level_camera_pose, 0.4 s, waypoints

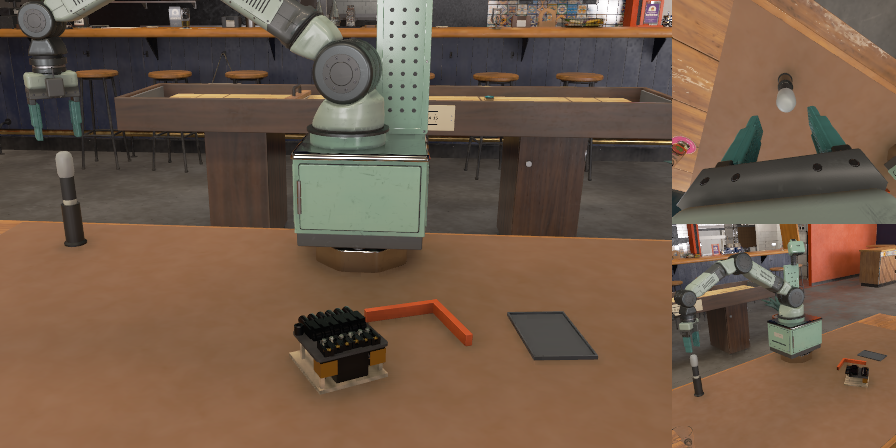R -580 252 1355, 0 100 0, 85 0 53, 64. Camera 502, 0 32 95, 100 0 0
R355563589500600500585500553064

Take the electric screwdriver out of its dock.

R355569590500600500584500554054
